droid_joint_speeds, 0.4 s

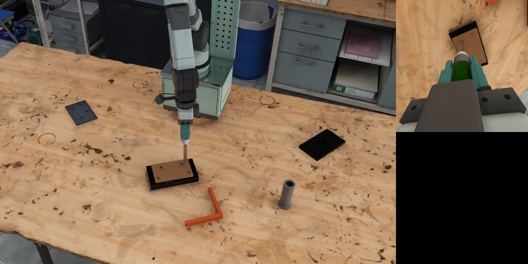R joints 2 27 21 126 -20 30 -77, 365 71 203, 0 0 -100, 94 35 0, 33. Camera 1398 423 1161, -72 -21 -66, -30 95 3

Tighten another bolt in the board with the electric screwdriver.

[-0.26, 0.18, -0.11, -0.33, -0.09, 0.44, 0.18, 1.00]
